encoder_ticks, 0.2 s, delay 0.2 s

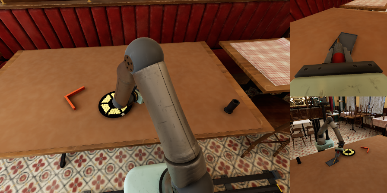R joints -22 41 9 119 -94 69 -23, 551 63 46, 59 -69 -41, -76 -65 0, 30. Torso joints 405. Base. Camera 9 141 652, 63 -7 -77, -12 -99 0
1793,2511,2149,3404,983,2831,1788,30,405,0,0,2048

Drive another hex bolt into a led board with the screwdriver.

1827,2504,2143,3417,948,2814,1793,0,405,0,0,2048
